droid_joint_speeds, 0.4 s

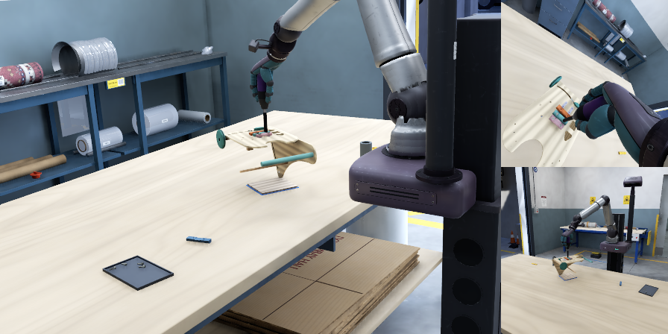R joints 15 26 -7 92 11 25 -12, 612 -180 281, 1 -2 -100, 96 -29 2, 26, tips 14 25 124, 21 65 125, 4 66 125, -12 61 122, -28 62 109. Torso joints 675. Base. Camera -511 1321 622, 60 -75 -28, -79 -60 -6

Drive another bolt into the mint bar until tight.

[0.00, 0.00, 0.00, 0.00, 0.00, 0.00, 0.00, 0.89, 0.000, 0.000, 0.000, 0.000, 0.000, 0.000, 0.000, 0.000, 0.000, 0.000, 0.000, 0.000, 0.000, 0.000, 0.000, 0.000, 0.000, 0.000, 0.000]
